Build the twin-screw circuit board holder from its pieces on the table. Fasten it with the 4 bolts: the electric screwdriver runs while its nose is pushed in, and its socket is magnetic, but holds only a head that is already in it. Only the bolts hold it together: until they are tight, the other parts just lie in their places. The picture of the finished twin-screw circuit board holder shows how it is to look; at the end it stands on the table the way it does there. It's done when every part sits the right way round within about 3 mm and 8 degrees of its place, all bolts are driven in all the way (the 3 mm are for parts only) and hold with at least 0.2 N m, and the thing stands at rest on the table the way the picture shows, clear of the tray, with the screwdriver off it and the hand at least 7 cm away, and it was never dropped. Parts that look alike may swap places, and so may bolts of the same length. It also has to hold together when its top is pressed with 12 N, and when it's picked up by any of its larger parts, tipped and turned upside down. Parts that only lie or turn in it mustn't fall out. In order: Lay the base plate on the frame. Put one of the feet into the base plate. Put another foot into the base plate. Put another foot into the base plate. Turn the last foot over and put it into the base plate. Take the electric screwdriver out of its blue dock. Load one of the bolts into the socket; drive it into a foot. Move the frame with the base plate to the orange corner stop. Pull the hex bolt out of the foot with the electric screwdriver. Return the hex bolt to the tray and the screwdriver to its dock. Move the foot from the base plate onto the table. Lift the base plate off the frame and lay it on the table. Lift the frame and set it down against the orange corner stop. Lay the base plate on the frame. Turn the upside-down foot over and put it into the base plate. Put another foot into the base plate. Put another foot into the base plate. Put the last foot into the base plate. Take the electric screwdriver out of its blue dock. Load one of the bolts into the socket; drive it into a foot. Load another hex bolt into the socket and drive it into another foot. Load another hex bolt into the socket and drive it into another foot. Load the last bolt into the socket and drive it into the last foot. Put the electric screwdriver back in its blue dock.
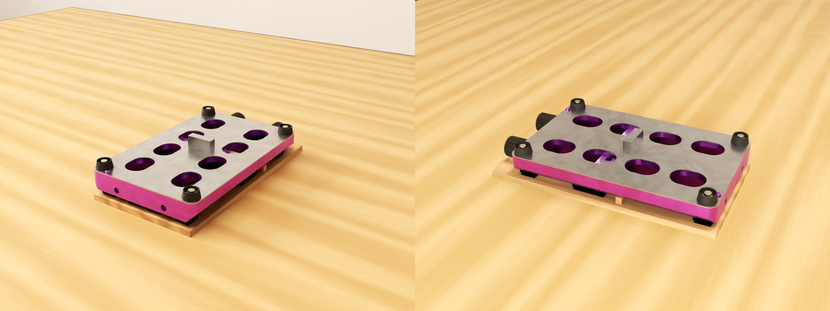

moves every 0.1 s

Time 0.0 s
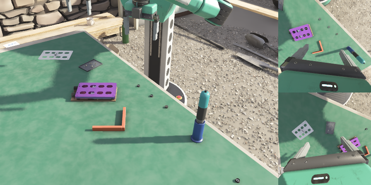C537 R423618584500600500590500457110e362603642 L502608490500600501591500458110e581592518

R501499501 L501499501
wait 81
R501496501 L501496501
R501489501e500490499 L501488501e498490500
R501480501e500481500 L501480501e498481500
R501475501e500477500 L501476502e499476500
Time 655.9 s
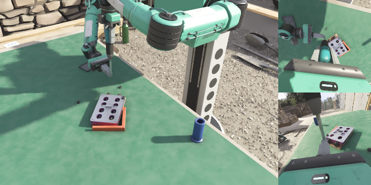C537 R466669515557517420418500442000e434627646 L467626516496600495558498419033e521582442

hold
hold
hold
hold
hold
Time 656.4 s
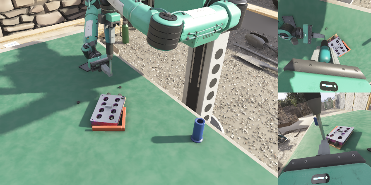C537 R466669515557517420418500442000e434627646 L467626516496600495558498419033e521582442

hold
hold
hold
hold
hold
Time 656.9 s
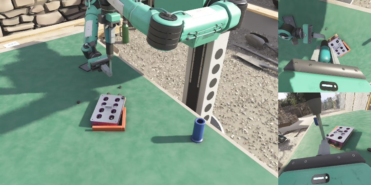C537 R466669515557517420418500442000e434627646 L467626516496600496558498419033e521582442

hold
hold
hold
hold
hold
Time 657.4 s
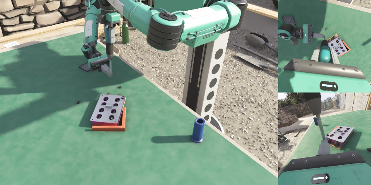C537 R466669515557517420418500442000e434627646 L467626516496600496558498419033e521582442

hold
hold
hold
hold
hold
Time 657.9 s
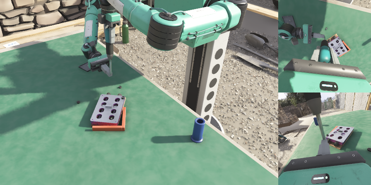C537 R466669515557517420418500442000e434627646 L467626516496600495558498419033e521582442

hold
R501499500500500500514
R501499500500500500511
hold
hold
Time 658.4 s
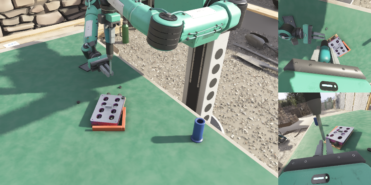C537 R466669515557517420418500442011e434627646 L467626516496600496558499419033e521582442

hold
hold
hold
hold
hold
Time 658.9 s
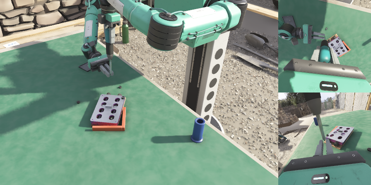C537 R466669515557517420418500442011e434627646 L467626516496600496558499419033e521582442

hold
hold
R502500499
R504500498
R505501497
